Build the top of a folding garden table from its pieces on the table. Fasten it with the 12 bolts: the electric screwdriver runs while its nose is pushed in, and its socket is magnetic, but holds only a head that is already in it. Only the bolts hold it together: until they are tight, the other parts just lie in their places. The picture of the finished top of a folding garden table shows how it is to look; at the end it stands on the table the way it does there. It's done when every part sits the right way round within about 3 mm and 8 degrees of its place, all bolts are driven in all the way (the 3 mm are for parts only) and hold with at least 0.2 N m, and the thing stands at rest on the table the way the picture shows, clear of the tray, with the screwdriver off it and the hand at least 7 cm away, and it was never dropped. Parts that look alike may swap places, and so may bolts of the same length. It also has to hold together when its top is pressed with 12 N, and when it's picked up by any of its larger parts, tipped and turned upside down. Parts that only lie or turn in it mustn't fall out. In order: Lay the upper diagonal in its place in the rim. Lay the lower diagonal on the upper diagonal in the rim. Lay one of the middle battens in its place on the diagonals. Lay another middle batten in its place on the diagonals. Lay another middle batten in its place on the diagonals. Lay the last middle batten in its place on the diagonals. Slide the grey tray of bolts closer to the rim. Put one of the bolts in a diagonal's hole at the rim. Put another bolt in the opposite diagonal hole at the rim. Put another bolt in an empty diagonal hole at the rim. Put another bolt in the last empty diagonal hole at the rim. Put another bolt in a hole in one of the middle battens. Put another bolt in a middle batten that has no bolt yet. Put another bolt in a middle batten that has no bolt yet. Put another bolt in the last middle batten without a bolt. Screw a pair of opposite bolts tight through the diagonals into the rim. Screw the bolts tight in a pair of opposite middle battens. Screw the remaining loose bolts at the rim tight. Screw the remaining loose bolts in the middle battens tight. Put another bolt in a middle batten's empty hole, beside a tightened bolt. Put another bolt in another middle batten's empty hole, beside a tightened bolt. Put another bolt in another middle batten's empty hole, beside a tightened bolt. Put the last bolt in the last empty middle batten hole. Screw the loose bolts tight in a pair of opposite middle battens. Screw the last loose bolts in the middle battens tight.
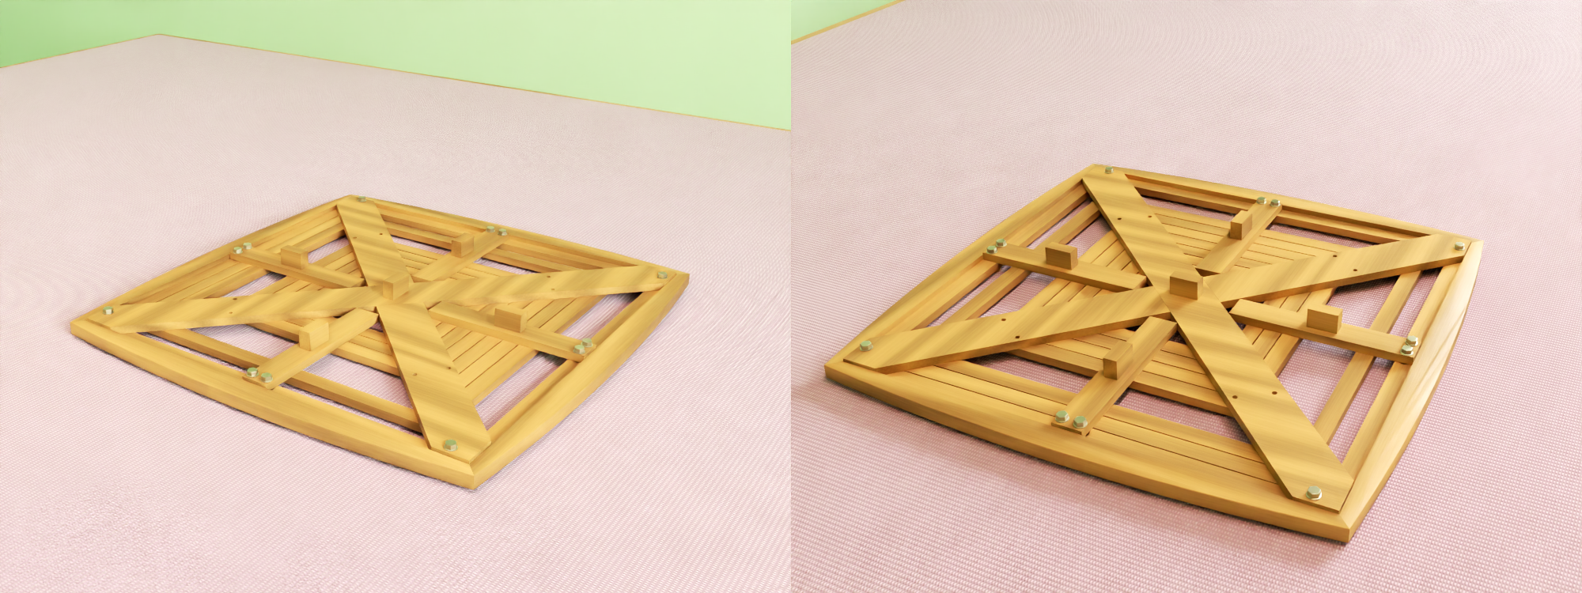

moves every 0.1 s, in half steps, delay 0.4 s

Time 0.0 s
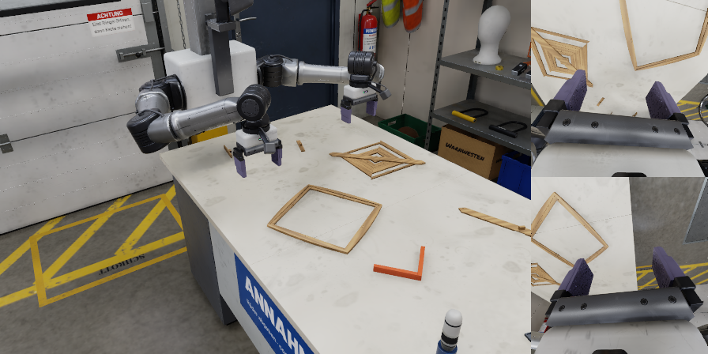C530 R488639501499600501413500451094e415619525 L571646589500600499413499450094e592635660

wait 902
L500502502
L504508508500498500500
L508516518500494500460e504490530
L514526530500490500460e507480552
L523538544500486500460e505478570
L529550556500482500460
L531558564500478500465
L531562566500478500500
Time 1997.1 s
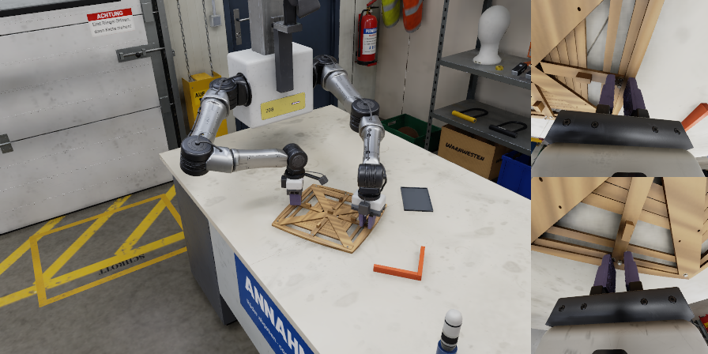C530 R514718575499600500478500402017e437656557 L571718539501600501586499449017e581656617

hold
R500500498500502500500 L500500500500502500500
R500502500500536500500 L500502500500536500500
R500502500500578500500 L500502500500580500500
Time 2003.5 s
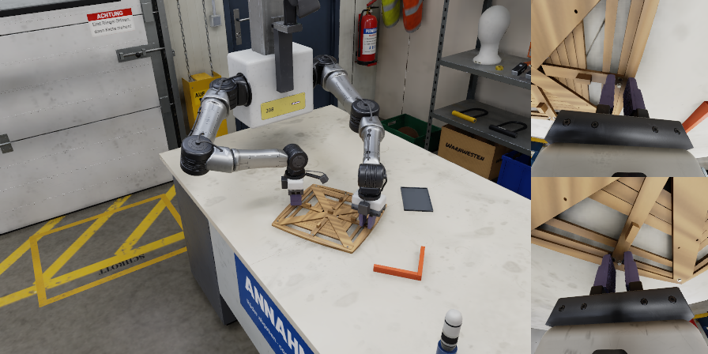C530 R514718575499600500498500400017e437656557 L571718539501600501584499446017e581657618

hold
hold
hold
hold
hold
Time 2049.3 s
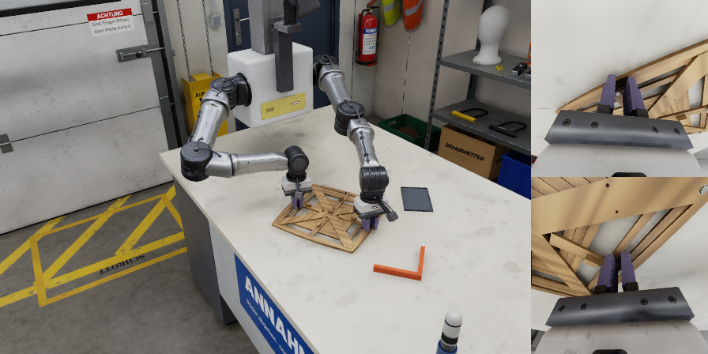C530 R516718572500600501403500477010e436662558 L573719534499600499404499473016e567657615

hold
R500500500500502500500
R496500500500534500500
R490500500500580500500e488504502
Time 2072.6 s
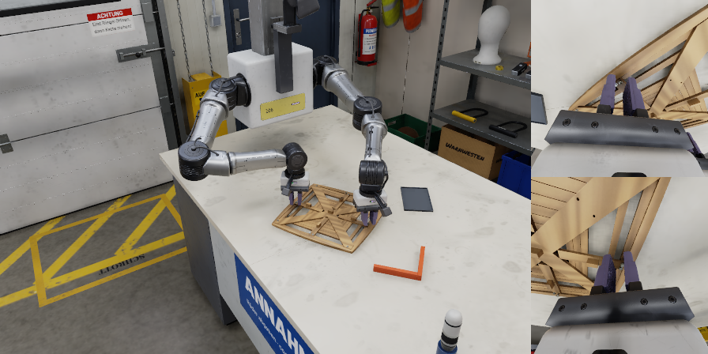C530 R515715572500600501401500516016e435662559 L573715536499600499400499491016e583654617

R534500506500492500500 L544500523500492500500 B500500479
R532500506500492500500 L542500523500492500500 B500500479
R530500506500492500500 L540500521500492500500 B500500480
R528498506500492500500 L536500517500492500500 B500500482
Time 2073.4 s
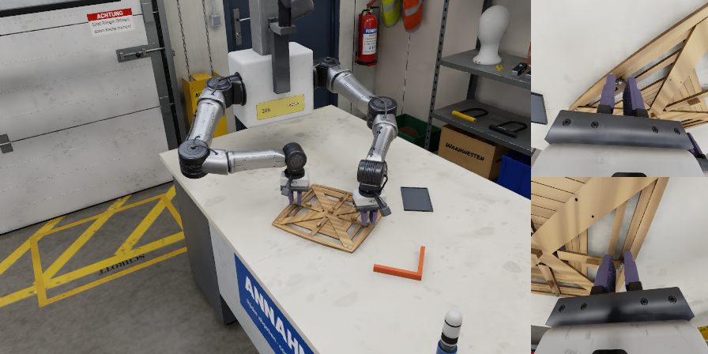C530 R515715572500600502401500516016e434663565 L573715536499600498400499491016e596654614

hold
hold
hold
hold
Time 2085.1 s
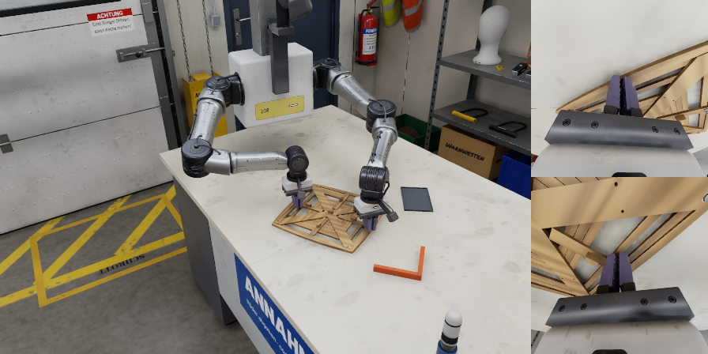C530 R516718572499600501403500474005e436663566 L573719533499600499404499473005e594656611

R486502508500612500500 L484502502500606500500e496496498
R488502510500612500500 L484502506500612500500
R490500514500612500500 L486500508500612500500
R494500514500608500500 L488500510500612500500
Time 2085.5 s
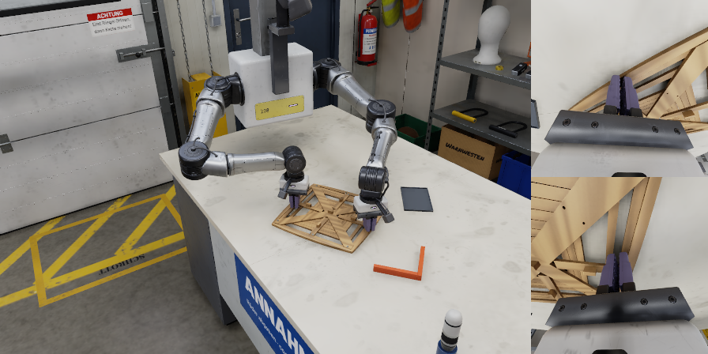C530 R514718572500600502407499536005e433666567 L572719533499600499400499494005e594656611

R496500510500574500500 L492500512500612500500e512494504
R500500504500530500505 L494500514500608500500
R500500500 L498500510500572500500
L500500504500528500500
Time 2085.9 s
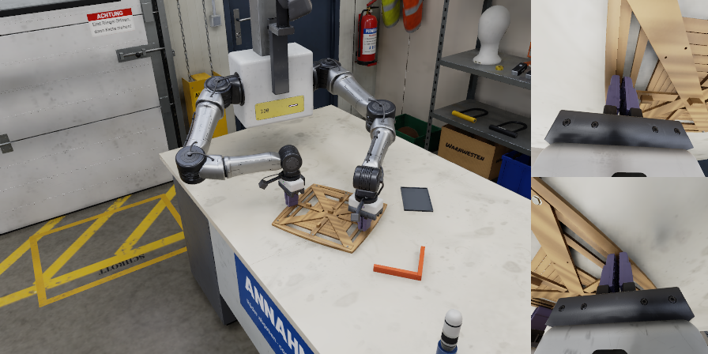C530 R512718575501600501466499594005e430671570 L568719534499600500430499571005e594656611

hold
L502500500502500500505
hold
hold
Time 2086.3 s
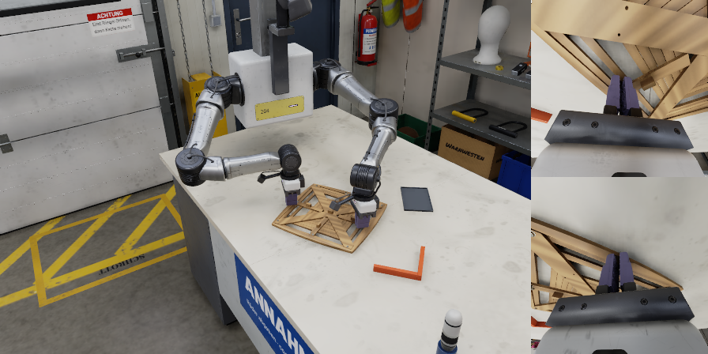C530 R512718576501600501488499599010e429674570 L566719537499600501486499599005e597655612

hold
R500500500500496500500 L500500500
R502500496500462500500
R504500488500416500500 L498500498500496500500
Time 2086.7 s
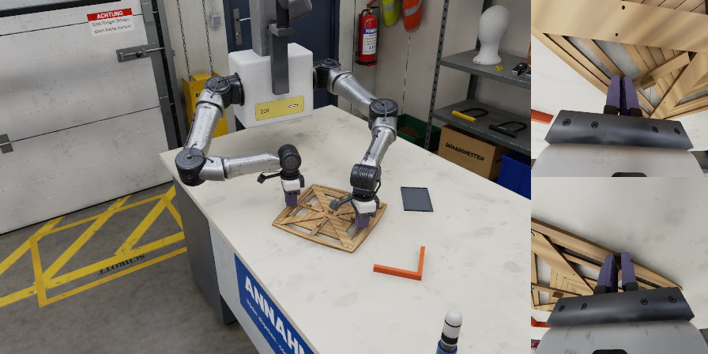C530 R512718575501600501488499599010e429674570 L566719537499600501487498599009e596655612

R508498486500394500500 L502500494498462500500
R510500488500390500500 L506500488498418500500e490498496
R514500490500388500500 L508500488500394500500
R514500492500386500500 L508500488500388500500
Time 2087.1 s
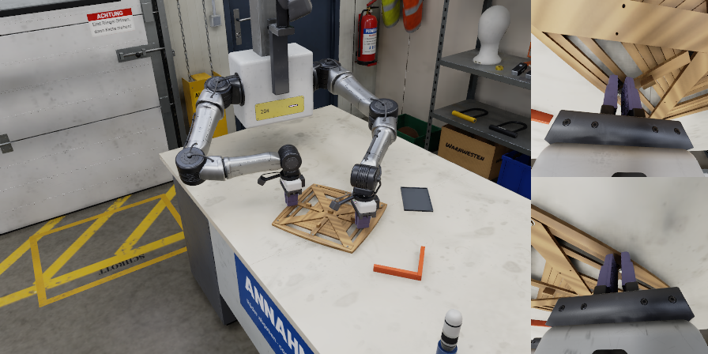C530 R512718575501600501467499594010e430673570 L566719537499600501487498599010e596655612

R516500498500388500500 L512500490500388500500
R516500502500392500500 L514498494500388500500e498496498
R510500500500426500500 L516500498500388500500
R504500500500472500496 L516500498500392500500
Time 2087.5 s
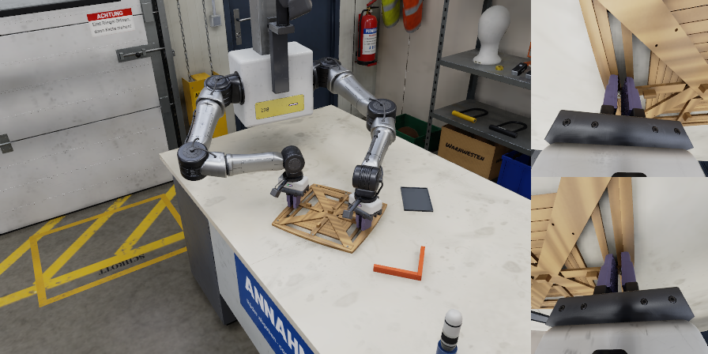C530 R514718572500600502404499528010e433666568 L569719534499600500424499565010e594656611

L510500500500426500500
R500500500500500500500 L504500500500470500500
R500500500
L500500500500500500496
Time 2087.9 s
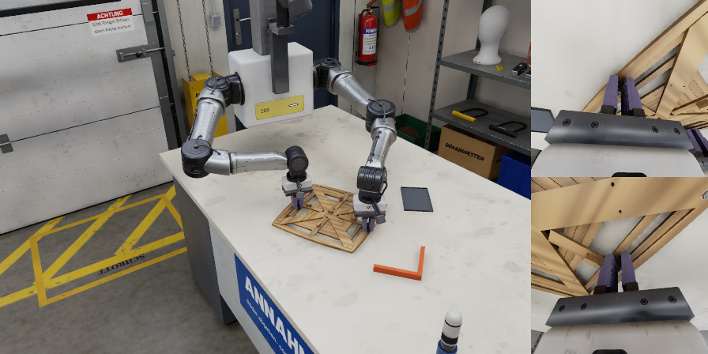C530 R516718572499600501403500475010e435664567 L572719533499600499400499496010e594656611

hold
hold
hold
hold
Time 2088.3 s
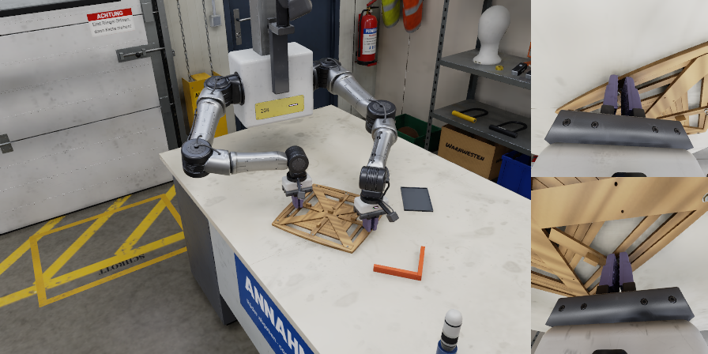C530 R516718572499600501403500474005e436663566 L573719533499600499404499473010e594656611

hold
R498500500500504500500
R494500500500538500500
R488500500500582500500 L498500500500504500500
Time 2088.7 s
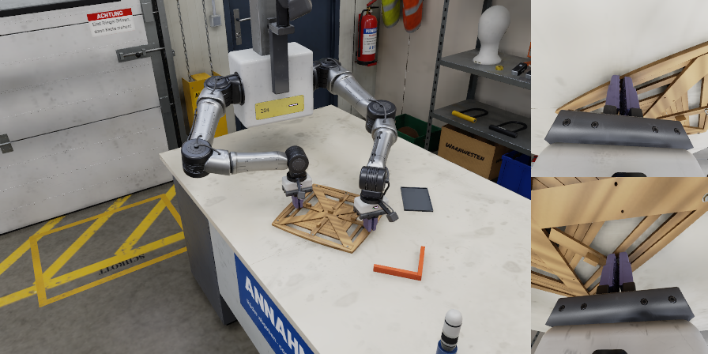C530 R516718572499600501403500474005e436663566 L573719533500600499404499473005e594656611

R486500502500606500500 L494500500500540500500
R484500504500612500500 L488500500500584500500e496494496
R486500508500614500500 L484502502500606500500
R488500510500612500500 L484500506500610500500
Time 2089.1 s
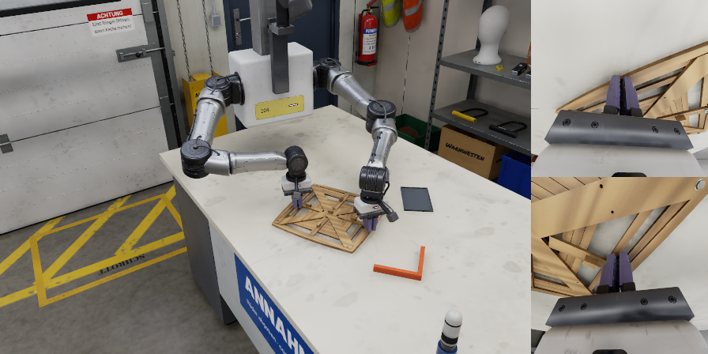C530 R515718572500600501400500495005e435664567 L573719533500600499404499473005e594656611

R490500514500612500500 L486500508500612500500e504496502
R492500514500608500500 L488500510500612500500
R496500510500574500500 L492502512502612500500
R498500504500530500505 L494502514502608500500
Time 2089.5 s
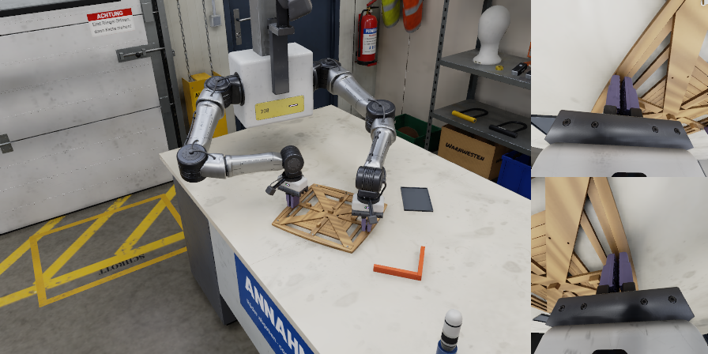C530 R513718574500600501430499572005e431669569 L570719533499600499406499535005e594656610

L498500510500572500500e512494504
R500498498 L500500504500528500500
hold
L500500498500500500514
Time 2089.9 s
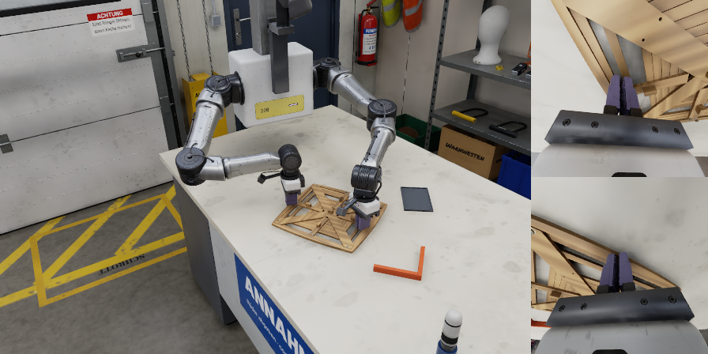C530 R512718576501600501488500599005e430674571 L567719536499600501475499597005e596656612

L502500498500500500505
hold
hold
hold
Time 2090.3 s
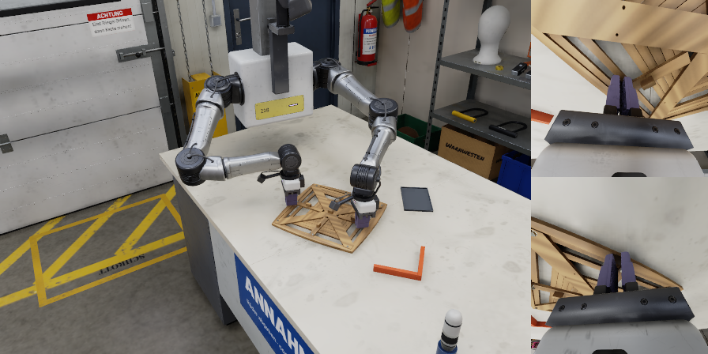C530 R512718575501600501488499599010e429674571 L566719537499600501487499599005e596655612

L500500500
R500500500500496500500
R502500496500462500500
R504500490500416500500 L500500500500496500500
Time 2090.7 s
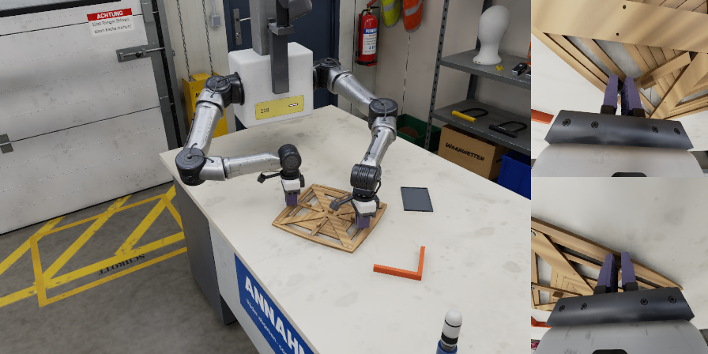C530 R512718575501600501488499599010e429673571 L567719537499600501487499599010e596655612

R508500486500394500500 L502500494500462500500
R510500486500390500506 L504500488500418500500
R514500490500388500500 L508500486500394500500
R514500494500388500500 L510498488500388500506e490498494
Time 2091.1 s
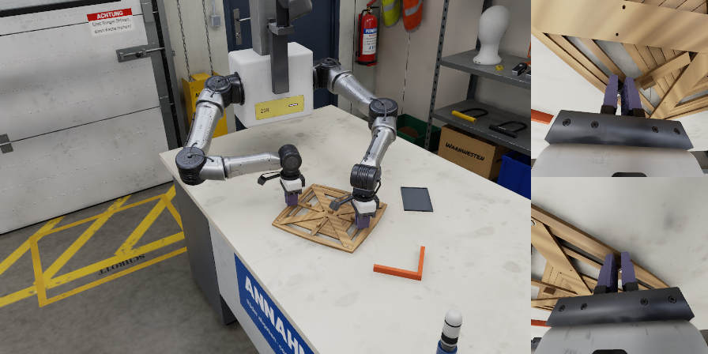C530 R512718575501600501467499595010e430673570 L566719537499600501487499599010e596655612

R516500498500388500500 L512500490500388500500
R516500500500390500500 L516498492498388500500
R510500500500426500500e512480494 L516500498500388500500e504498502
R504500500500472500500 L516500500500390500500
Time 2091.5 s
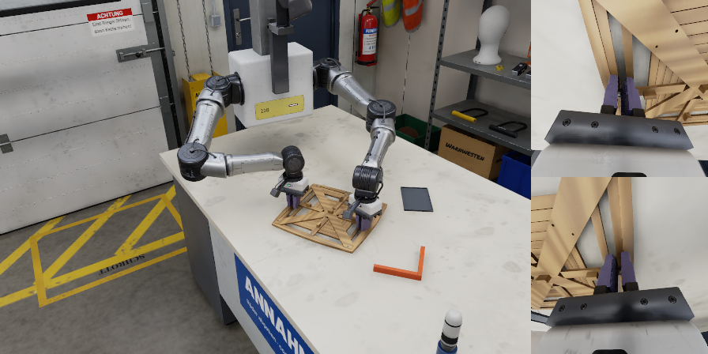C530 R514718573500600501408499538010e432668568 L568719534499600501431498573010e594656611

L508500500500426500500
R500500500500500500500 L502500502500472500500
L500500500
hold
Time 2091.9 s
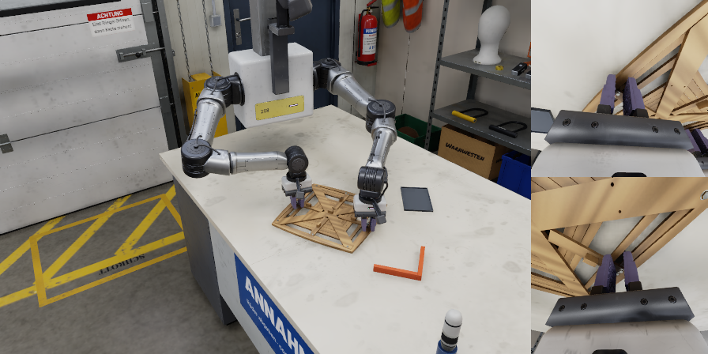C530 R516718572499600501403500475016e435663566 L572719533499600499400499496016e594656611

hold
hold
hold
hold
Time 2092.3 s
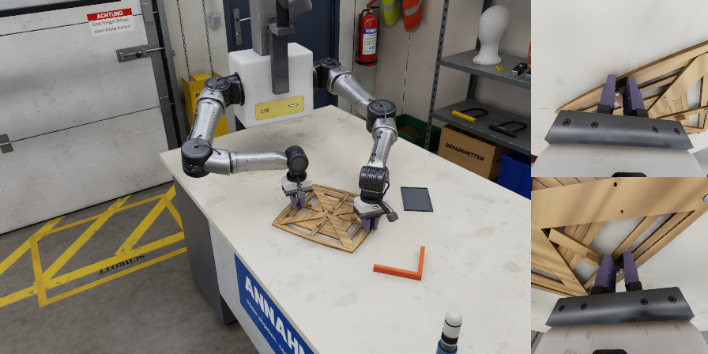C530 R516718572499600501403500474016e435663566 L573719533499600499404499473016e594656611

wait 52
R500500500500500500494 L500500500500500500494
hold
R500500502502500500490 L502500502500498500490
hold
hold
hold
hold
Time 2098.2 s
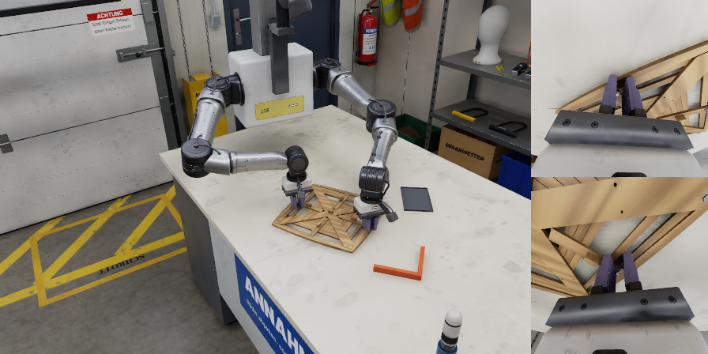C530 R516718572499600501403500474016e435663566 L573719533499600499404499473008e594656611

hold
R500500500500502500500 L500500500500504500500
R494500500500538500500 L494500500500540500500
R488502498500584500500 L488502500500584500500
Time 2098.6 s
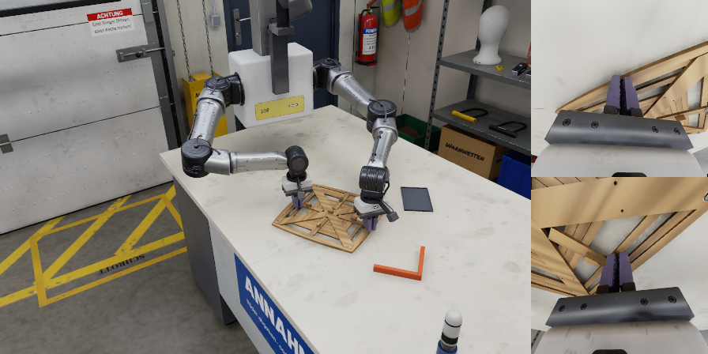C530 R516718572499600502403500474005e435663566 L573719534499600499404499473005e595656611

R486502500500606500500 L484502502500606500500e494496496
R484500504500612500500 L484502504500610500500
R486500508500612500500 L486500508500612500500
R488500510500612500500 L488500510500612500500
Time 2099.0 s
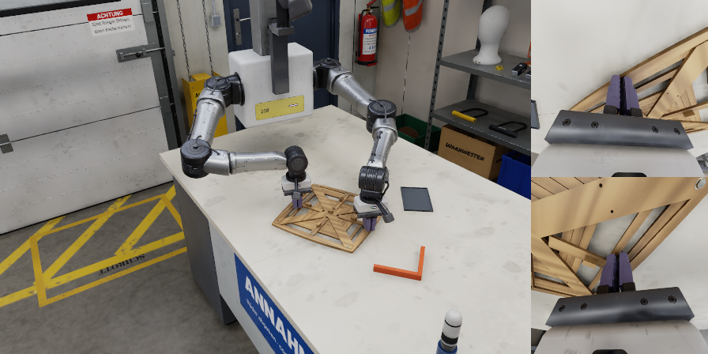C530 R515718572500600502400500495005e435664566 L572719533499600499400499494005e594656611

R492500512500612500500 L492500512500612500500e512494504
R494500514500610500500 L494500514500610500500
R496500510500574500500 L498500510500574500500
R500500504500528500505 L500500504500528500515
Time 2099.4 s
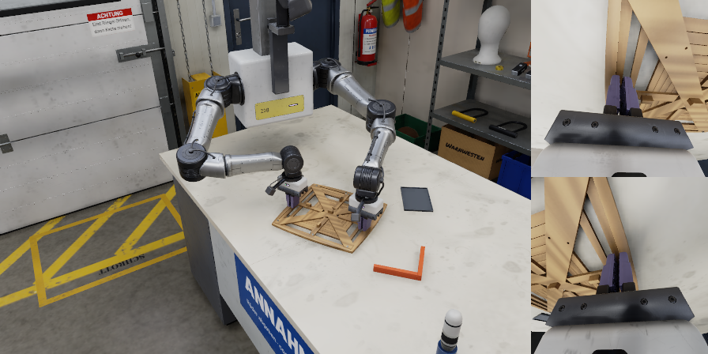C530 R513718574501600501438500578005e430669569 L568719534499600500437499578005e595656611

L500500500500504500505
hold
hold
hold
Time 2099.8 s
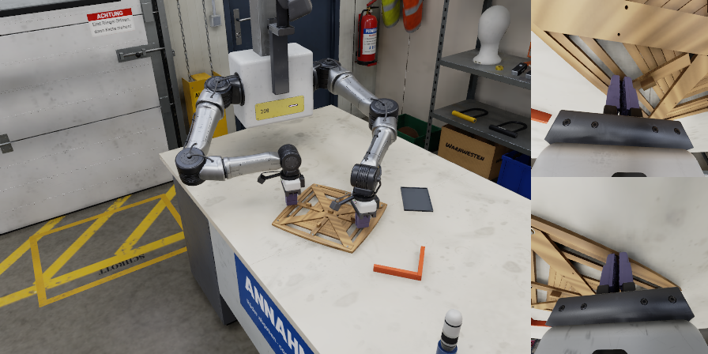C530 R512718576502600501487500599005e429673570 L566719537499600501487499599005e597655612

hold
hold
hold
hold
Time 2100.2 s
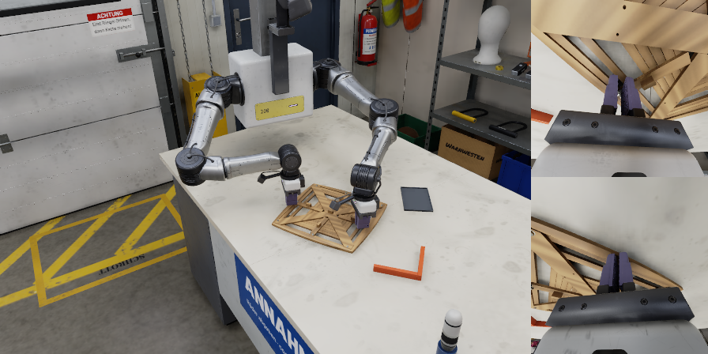C530 R512718576502600501488500599005e429673570 L566719537499600501487499599010e597655612

hold
R500500500500498500500 L500498500500498500500
R502500494500462500500 L502498494500462500500
R504500488500416500500 L506500488500416500500e486498494
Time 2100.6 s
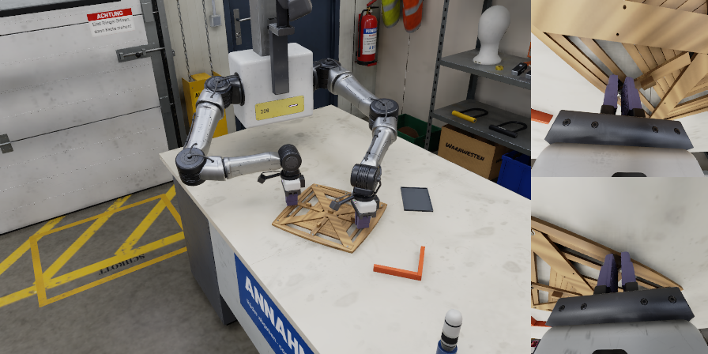C530 R512718576502600501487500599010e430673570 L567719537499600501487499599010e597655612

R506498486500394502500 L508500486500394500500
R508500488500390500500 L510500486500390500500
R512502492500388500500 L512502492500388500500e492502496
R514500494500388500500 L514500496500388500500
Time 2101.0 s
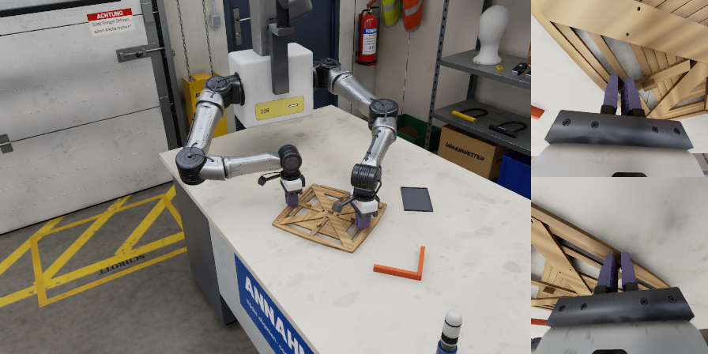C530 R513718575502600501467500594010e430672570 L567719536499600501466499594010e596656612

R516498496500388500500 L516500496500388500500
R516498500500390500500 L516500498500392500500e506500500
R510500502500426500500 L510500500500426500500
R504500502500472500496 L506500502500470500496
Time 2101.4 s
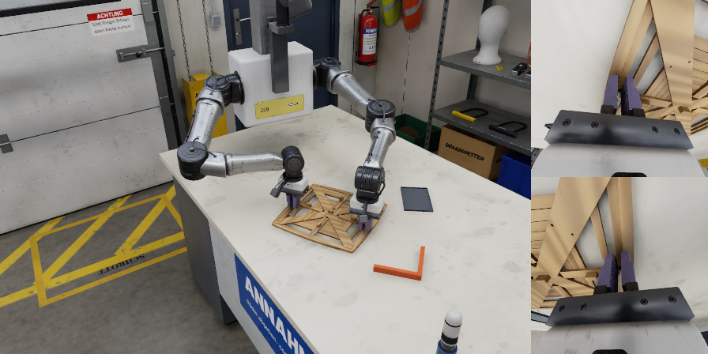C530 R514718573500600501408500538010e432667568 L570719533499600500407499537010e594656611

hold
R500500500500500500500 L498500500
hold
hold
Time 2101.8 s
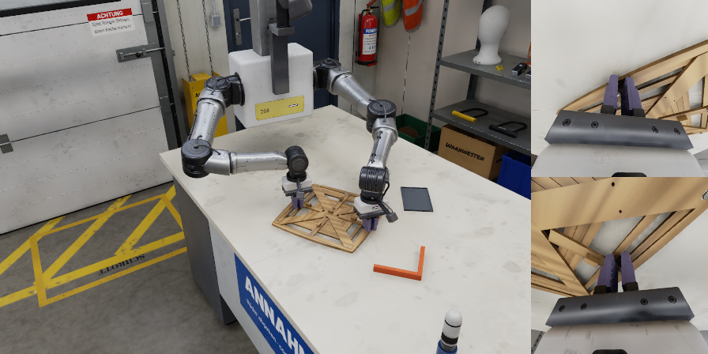C530 R516718572499600501403500474010e435663566 L574719534499600499404499473010e595656611

hold
hold
hold
R500500500500504500500 L500500500500504500500
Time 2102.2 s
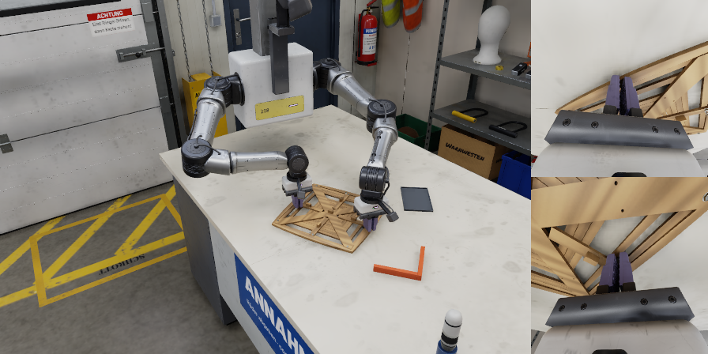C530 R516718572499600501403500474005e436663566 L573719534499600499404499473005e595656611

R494502498500538500500 L494500500500538500500
R488502498500582500500 L488500500500582500500
R484502500500606500500 L484500502500606500500e494496496
R484502504500612500500 L484500504502612500500
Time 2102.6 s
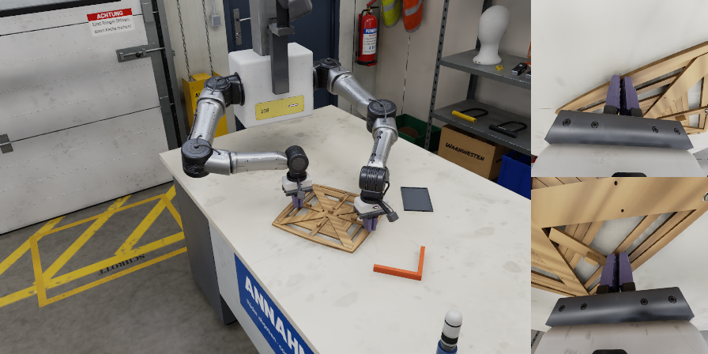C530 R516718572499600501403500475005e436663566 L573719533499600499403499474005e595656611

R486502508500612500500 L486500508502612500500
R488502510500612500500 L488500510500612500500
R490502512500614500500 L492500512498612500500e516494506
R494502514500610500500 L494500514500608500500
